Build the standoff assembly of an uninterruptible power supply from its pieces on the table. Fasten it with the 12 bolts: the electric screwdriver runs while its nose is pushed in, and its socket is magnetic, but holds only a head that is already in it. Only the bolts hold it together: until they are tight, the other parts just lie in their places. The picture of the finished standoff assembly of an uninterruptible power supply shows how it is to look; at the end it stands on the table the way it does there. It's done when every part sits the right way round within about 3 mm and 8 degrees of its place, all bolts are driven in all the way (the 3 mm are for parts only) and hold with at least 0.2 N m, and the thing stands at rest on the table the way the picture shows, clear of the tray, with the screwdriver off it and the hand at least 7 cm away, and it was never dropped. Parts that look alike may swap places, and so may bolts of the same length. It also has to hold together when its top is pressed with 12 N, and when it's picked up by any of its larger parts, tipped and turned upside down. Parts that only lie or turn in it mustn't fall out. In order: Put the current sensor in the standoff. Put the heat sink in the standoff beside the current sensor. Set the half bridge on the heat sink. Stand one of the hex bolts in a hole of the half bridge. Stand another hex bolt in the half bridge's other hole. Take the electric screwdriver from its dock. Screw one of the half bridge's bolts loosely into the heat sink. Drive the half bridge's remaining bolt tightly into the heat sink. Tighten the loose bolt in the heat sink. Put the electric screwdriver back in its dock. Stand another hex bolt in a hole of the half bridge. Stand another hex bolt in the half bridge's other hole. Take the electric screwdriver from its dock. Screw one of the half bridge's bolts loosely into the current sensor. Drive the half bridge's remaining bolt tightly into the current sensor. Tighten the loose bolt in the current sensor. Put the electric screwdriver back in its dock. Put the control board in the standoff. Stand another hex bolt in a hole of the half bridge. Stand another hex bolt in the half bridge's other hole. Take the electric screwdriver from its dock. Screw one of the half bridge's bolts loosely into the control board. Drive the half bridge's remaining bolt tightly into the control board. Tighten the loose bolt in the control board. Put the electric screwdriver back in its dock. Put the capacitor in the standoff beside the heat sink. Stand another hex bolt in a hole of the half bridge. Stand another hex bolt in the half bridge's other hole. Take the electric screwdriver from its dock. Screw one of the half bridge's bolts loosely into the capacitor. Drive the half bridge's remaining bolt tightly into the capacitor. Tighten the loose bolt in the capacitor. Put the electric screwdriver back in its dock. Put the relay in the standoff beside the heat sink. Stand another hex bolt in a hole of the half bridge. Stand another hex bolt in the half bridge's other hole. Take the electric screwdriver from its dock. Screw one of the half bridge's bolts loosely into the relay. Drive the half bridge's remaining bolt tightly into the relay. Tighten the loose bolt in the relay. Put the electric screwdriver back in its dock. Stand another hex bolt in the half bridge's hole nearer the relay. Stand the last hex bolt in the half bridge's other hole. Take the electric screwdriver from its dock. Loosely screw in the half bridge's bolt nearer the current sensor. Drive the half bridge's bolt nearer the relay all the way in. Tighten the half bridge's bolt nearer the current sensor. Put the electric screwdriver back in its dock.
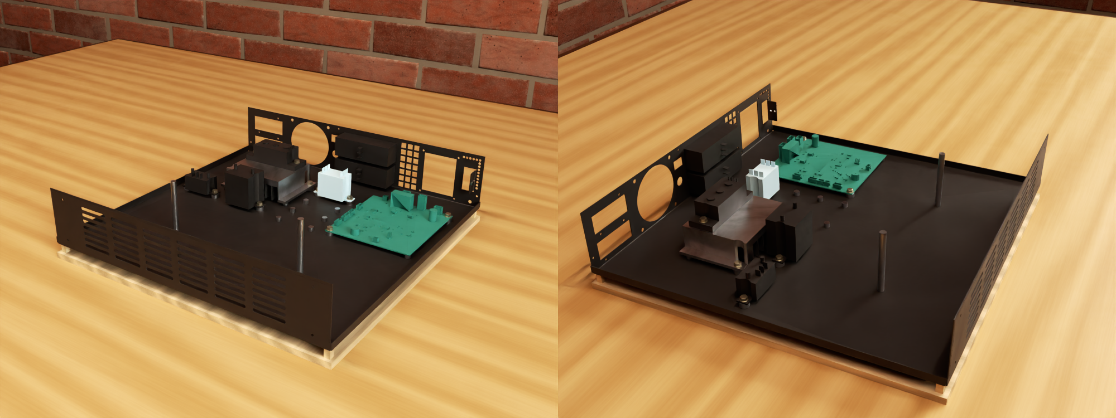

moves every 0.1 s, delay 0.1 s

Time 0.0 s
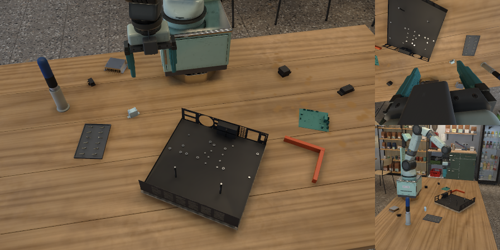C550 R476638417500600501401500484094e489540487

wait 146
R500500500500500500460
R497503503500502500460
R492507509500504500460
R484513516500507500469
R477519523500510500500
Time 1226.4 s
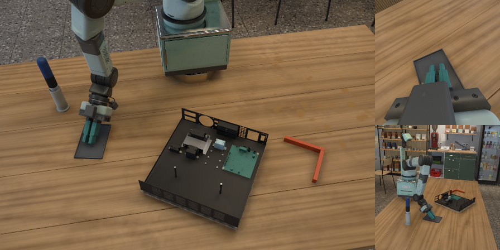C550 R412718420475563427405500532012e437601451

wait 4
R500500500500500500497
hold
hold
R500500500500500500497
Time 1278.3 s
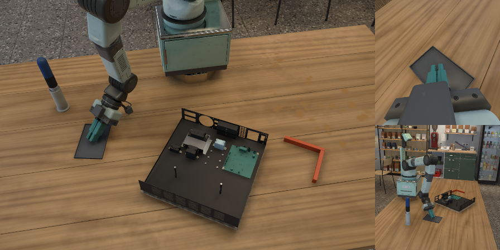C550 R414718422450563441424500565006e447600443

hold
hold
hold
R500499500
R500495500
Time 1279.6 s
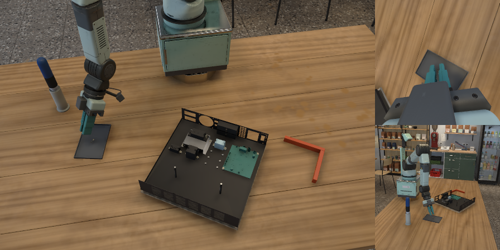C550 R410709424470586458445521581011e441580459

R491501506513519473500
R491500505514520474500
R492500505515520476500
R494500505515518479500
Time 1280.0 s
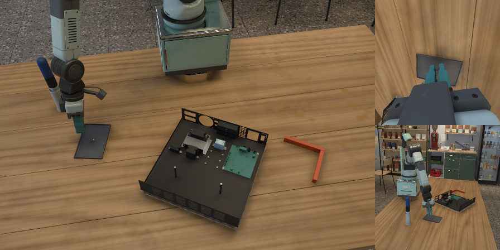C550 R406709426498598481480518596011e429580472

R495500505514515483500
R496500503511511487500
R498500502508508491500
R499500501
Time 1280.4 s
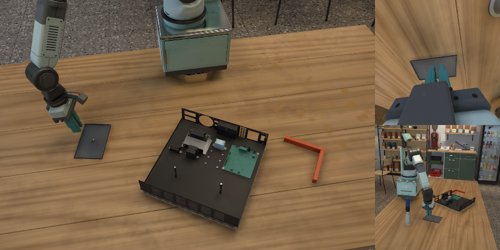C550 R404709428519598498503502600011e426588470

R500500500501501499500
R500500500
hold
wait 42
R501500499497497503500
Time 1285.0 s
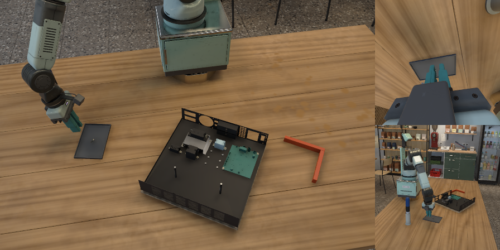C550 R404709428521598499505500600011e425590470

R503500498493493508500
R505500497489488513500
R506500496486483518500
R507500495484481522500
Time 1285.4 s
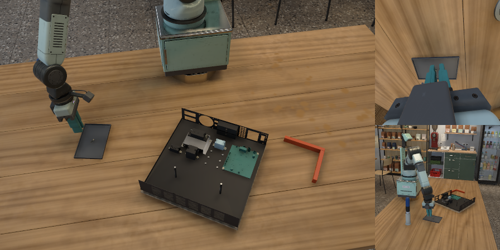C550 R405709427507599489490512599011e427585471

R509499495485480524500
R509498495486480525500
R508497494487481526500
R509497494489483528500
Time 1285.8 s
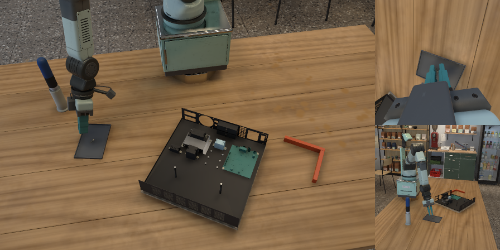C550 R409709425479591465455523586011e434578468

R509496495491484529500
R507496496493486527500
R506498496494488524500
R504504497496492519500
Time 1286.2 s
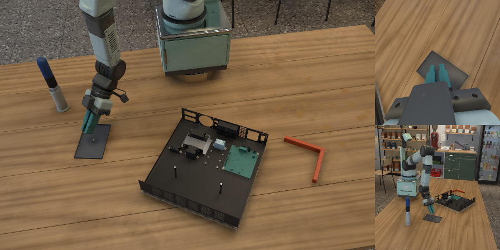C550 R413708423456572446429509570011e448583451

R502509498498496512500
R501508498
R500503499499500501500
hold
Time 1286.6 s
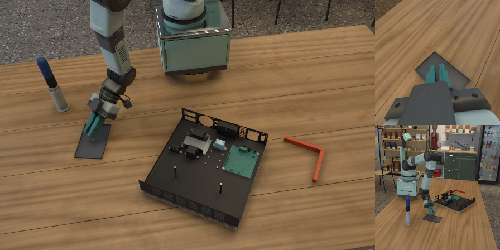C550 R414710422450564442424500565011e452593443

hold
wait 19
R500502500
R500505500
R500506500
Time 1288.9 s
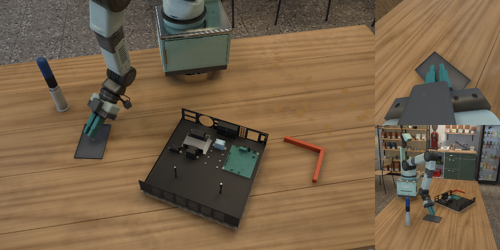C550 R414710422450563441424500565011e451593443

R500505501
R500505501
R500506500
R500506500
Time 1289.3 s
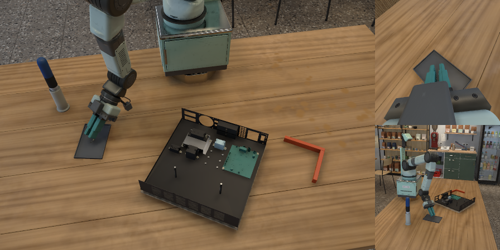C550 R414713422450563441424500565011e451596443

R500505500
R500505500
R500506500
R500506500
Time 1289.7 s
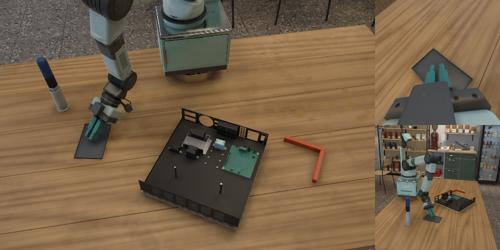C550 R414715422450563441424500565011e450598442

R500506500
R500506500
R500505500
R500500500
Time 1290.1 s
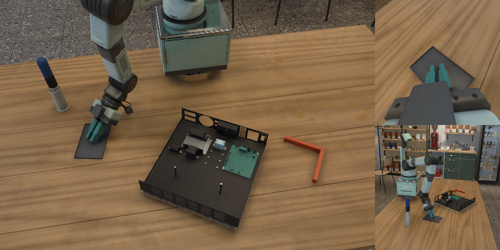C550 R414718422450563441424500565011e450601441

hold
hold
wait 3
R500500500500500500497
R500500500500501500507
